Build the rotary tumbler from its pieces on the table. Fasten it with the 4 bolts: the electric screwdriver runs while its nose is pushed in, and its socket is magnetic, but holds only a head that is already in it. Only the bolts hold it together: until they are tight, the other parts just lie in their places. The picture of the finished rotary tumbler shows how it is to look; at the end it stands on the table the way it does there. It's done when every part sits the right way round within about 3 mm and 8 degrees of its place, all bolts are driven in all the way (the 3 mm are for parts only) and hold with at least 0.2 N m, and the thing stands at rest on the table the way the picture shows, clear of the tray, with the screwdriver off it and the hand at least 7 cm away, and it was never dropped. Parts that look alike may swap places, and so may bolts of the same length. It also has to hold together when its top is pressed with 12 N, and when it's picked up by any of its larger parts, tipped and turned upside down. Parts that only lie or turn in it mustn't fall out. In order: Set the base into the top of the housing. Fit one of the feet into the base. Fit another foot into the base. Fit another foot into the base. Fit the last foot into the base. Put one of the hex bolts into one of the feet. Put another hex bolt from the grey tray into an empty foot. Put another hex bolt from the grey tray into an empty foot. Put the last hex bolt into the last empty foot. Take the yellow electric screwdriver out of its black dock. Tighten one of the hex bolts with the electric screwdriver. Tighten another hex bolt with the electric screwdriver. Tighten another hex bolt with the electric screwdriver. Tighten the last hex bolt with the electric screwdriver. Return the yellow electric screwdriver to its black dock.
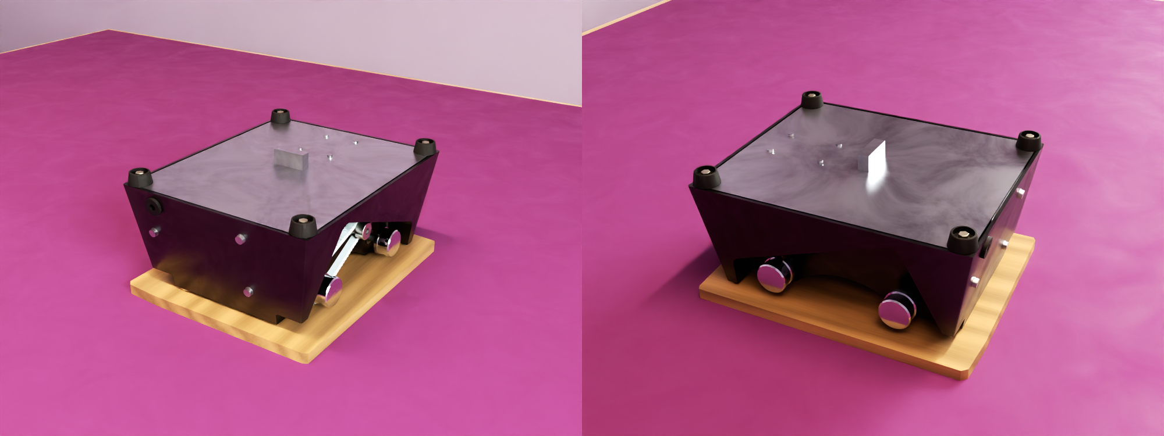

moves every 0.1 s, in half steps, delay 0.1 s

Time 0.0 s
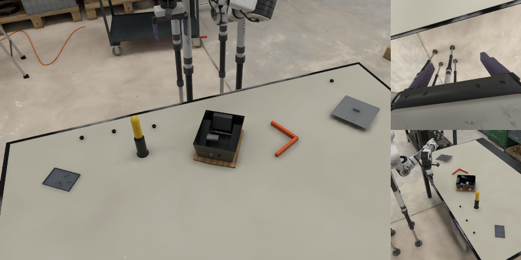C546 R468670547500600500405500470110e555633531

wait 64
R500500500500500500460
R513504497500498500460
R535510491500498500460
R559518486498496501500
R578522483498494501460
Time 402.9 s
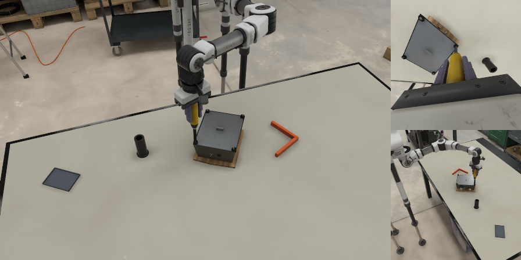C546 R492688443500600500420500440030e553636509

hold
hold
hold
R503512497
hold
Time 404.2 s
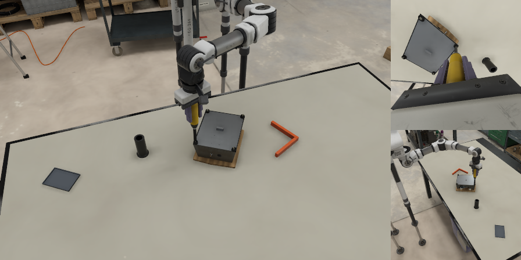C546 R492688443500600500420500440030e553636509

hold
hold
hold
hold
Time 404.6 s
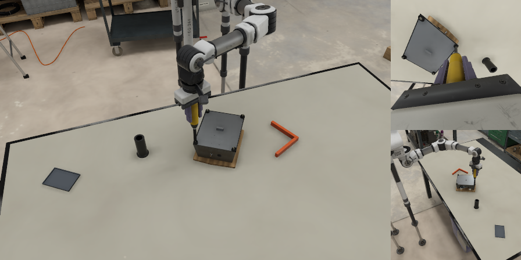C546 R492688443500600500420500440030e553636509

hold
hold
hold
hold
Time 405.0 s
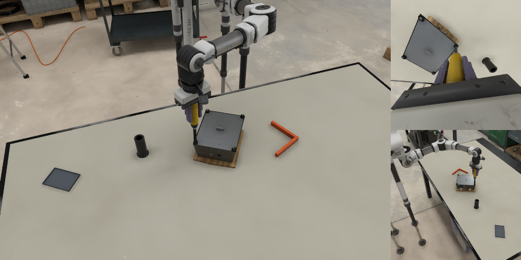C546 R492688443500600500420500440030e553636509

hold
hold
hold
hold
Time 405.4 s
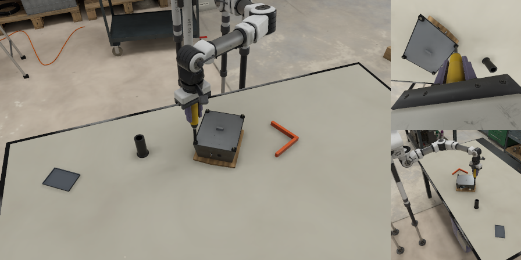C546 R492688443500600500420500440030e553636509

hold
hold
hold
hold
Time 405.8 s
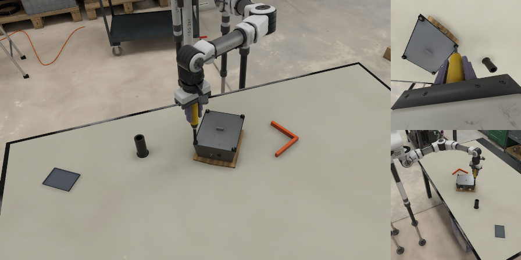C546 R492688443500600500420500440030e553636509

hold
hold
R503510497
R502500499
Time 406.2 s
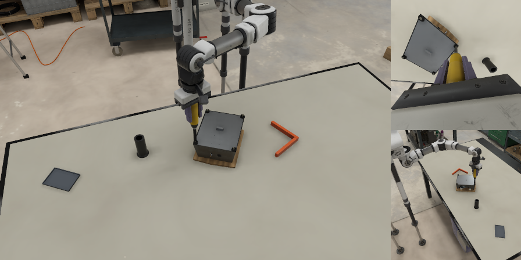C546 R492688443500600500420500440030e553636509

R502484499
R503476495
R508472491
R511476485500498500500
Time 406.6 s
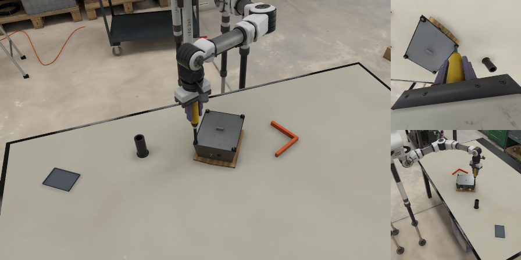C546 R492686442501600500420500440030e552635509

R513486484
R508496488
R503500495
hold
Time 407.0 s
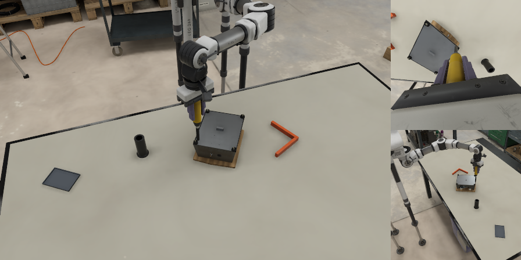C546 R494683440501600500421500439030e551634509

hold
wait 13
R497498505
R487500519
R481500524
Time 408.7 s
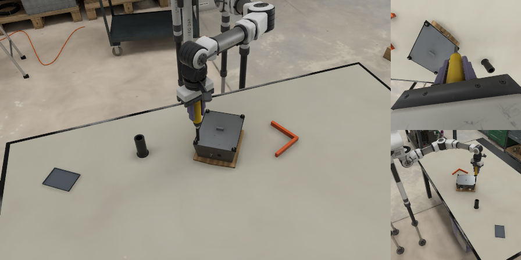C546 R494683440501600500421500439030e551634509

R487502516
R497502505
R501504502
R500502500
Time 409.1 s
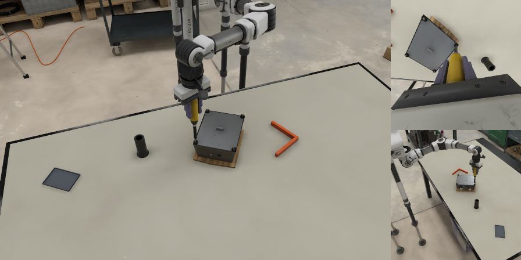C546 R492684443501600500421500439030e552634510

hold
R500500500
hold
hold
hold
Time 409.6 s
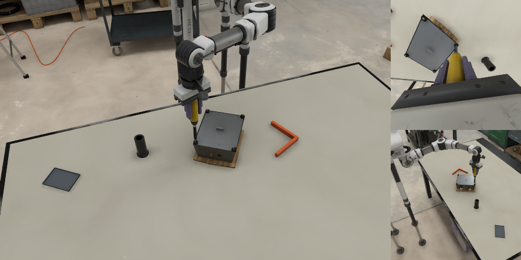C546 R492685443501600500421500439030e552634509

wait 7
R500500500
R499502498
hold
hold
R500500500
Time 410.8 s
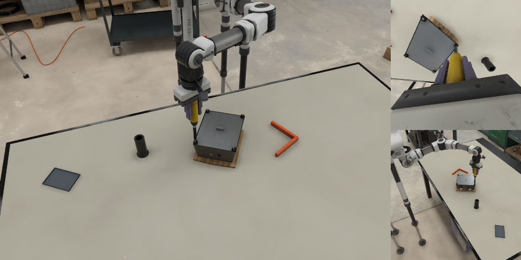C546 R492685443501600500421500439030e552634509

R500502500
R500504500
R500504500
R501502502
hold
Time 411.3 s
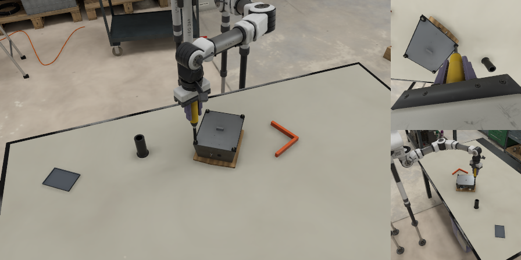C546 R492686443501600500421500439030e552635509

hold
hold
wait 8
R498500504
R497500505
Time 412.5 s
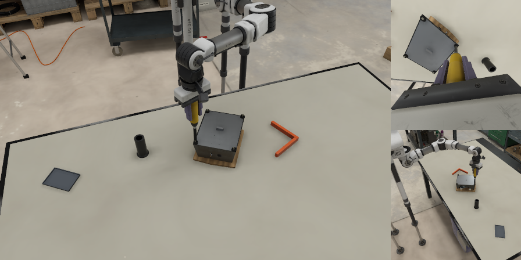C546 R492686443501600500421500439030e552635509

R498502504
R500502503
R501504502
hold
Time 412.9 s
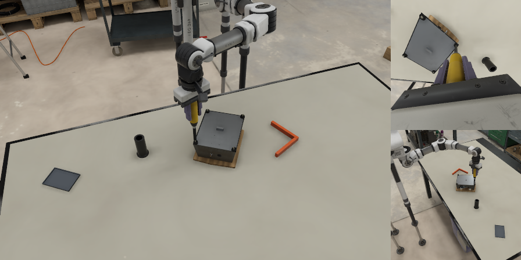C546 R491687444501600500421500439030e553635509

R500502500
hold
R500500500
hold
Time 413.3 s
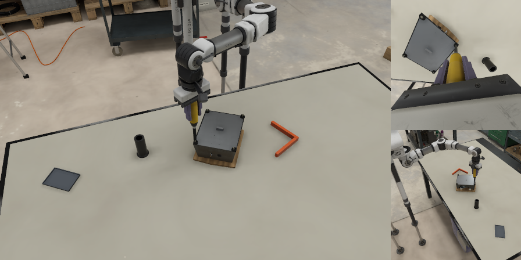C546 R491687444501600499421500439030e553635509

hold
hold
hold
hold
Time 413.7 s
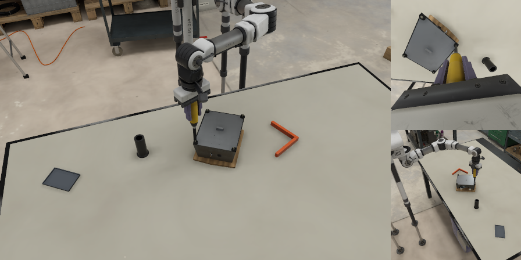C546 R491687444501600500421500439030e553635509

hold
hold
hold
hold
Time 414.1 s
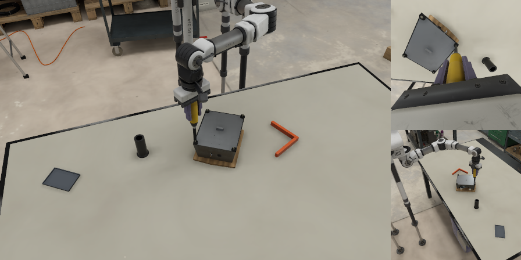C546 R491687444501600500421500439030e553635509

hold
hold
R503500497
R503500495
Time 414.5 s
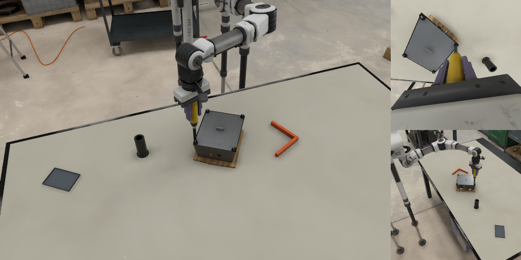C546 R491687444501600500421500439030e553635509

R503500495
R502498496
R502498496
hold
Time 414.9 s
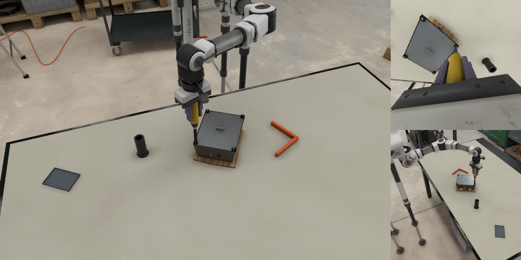C546 R492687443501600500421500439030e553635509

R500500500
hold
hold
R500500500
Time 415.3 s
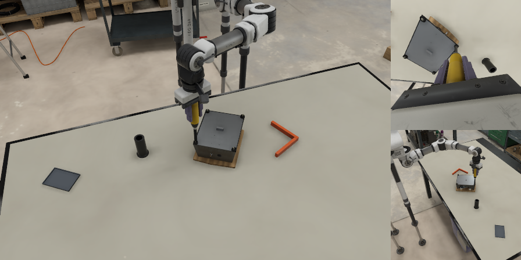C546 R492687443501600500421500439030e553635509

hold
hold
hold
hold
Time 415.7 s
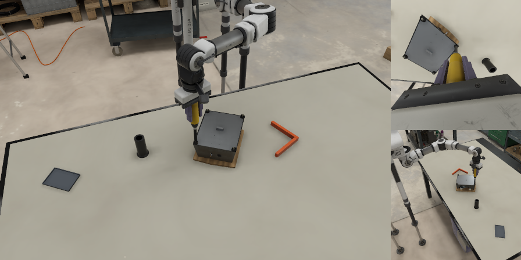C546 R492687443501600500421500439030e553635509

hold
hold
hold
hold
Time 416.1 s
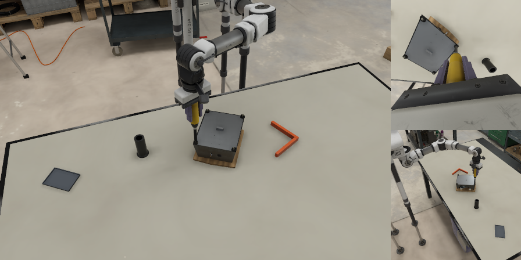C546 R492687443501600500421500439030e553635509

hold
hold
hold
hold
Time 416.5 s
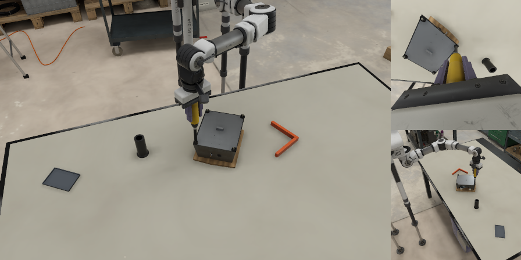C546 R492687443501600500421500439030e553635509

hold
hold
R500506500
R500510500
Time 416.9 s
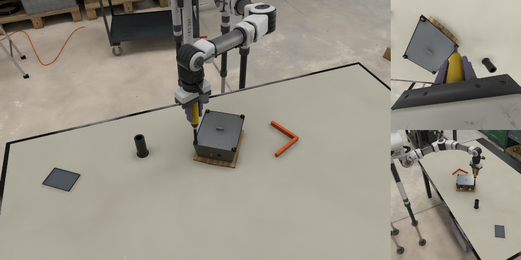C546 R492687443501600500421500439030e553635509

R500512500
hold
hold
hold
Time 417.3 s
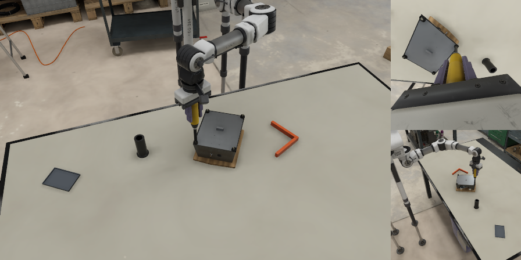C546 R492688443501600500421500439030e553636509

hold
R502510499
hold
hold
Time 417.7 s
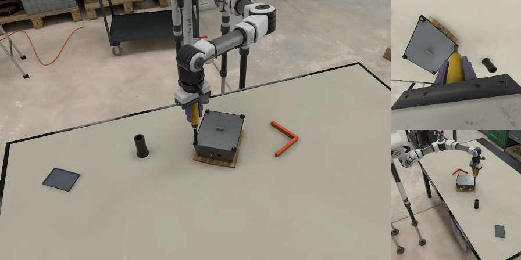C546 R492688443501600500421500439030e553636509

hold
hold
R500510500
hold
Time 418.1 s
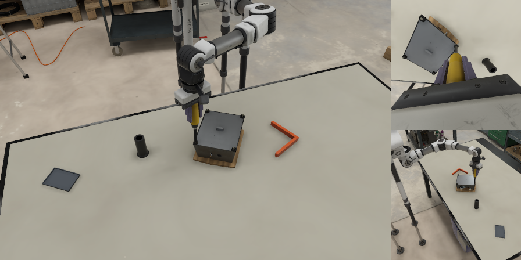C546 R492688443500600500421500439030e553636509

hold
hold
hold
hold
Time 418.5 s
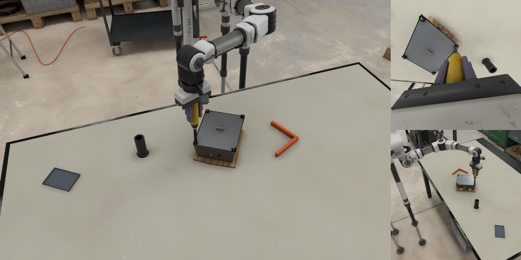C546 R492688443501600500421500439030e553636509

hold
hold
hold
R502510499
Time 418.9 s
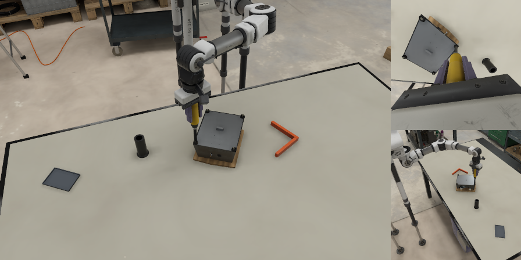C546 R492688443501600500421500439030e553636509

hold
hold
hold
hold
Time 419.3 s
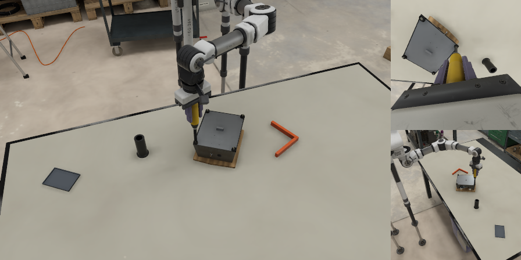C546 R492688443500600500421500439030e553636509

hold
hold
hold
hold
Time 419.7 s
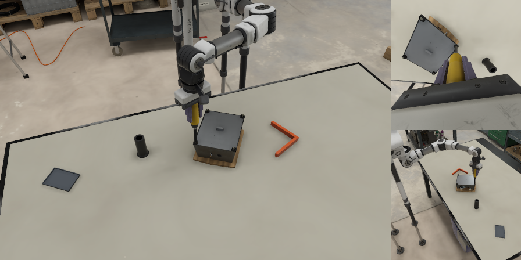C546 R492688443500600500421500439030e553636509

hold
hold
hold
hold
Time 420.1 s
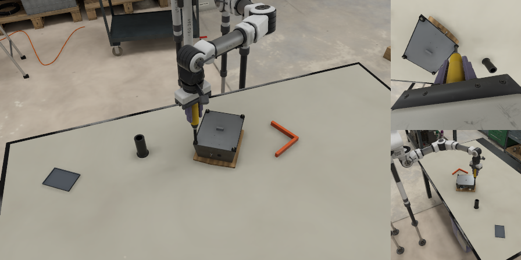C546 R492688443500600500421500439030e553636509

hold
hold
hold
hold
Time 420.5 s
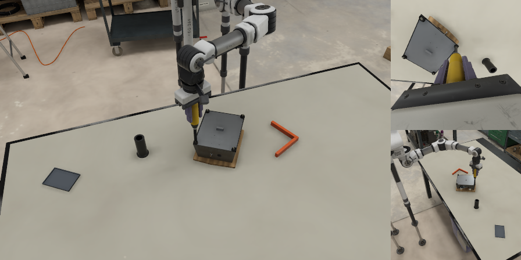C546 R492688443500600500421500439030e553636509

hold
hold
hold
hold
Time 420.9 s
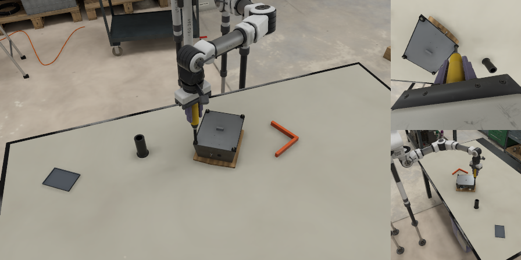C546 R492688443500600500421500439030e553636509

hold
hold
hold
hold
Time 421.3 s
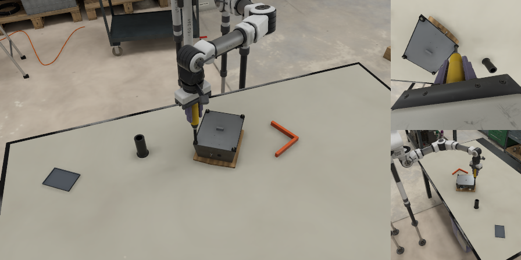C546 R492688443500600500421500439030e553636509

hold
hold
hold
hold
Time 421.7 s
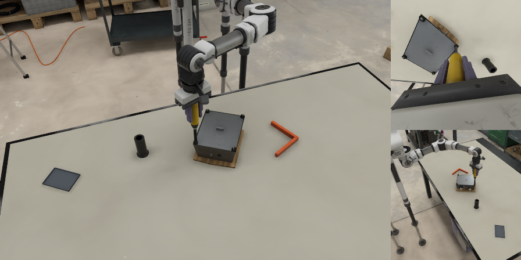C546 R492688443500600500421500439030e553636509

hold
R500504500
R500498500
R500494500
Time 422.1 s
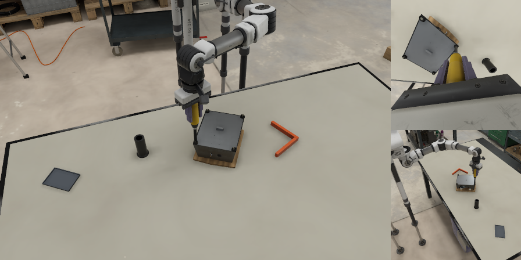C546 R492688443500600500421500439030e553636509

R500494500
hold
hold
hold
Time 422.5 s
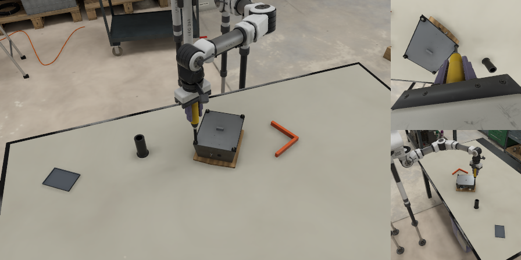C546 R492687443501600500421500439030e553635509

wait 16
R500498500
R500496500
hold
R500498500
R500502500
